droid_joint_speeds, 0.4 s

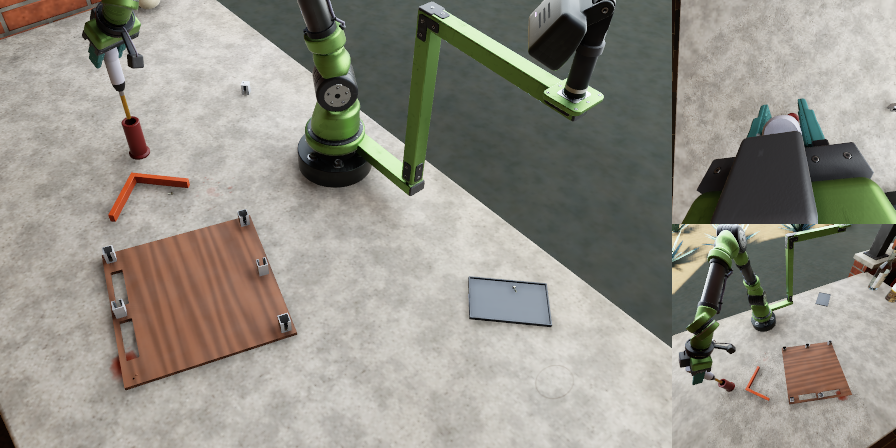R joints 31 9 -1 102 -50 57 52, 343 -324 255, 11 -58 -81, -98 -18 0, 39. Camera 659 857 970, -41 -54 -74, -79 61 0

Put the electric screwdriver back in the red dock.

[-0.03, 0.11, -0.03, 0.18, -0.07, -0.28, 0.32, 0.69]
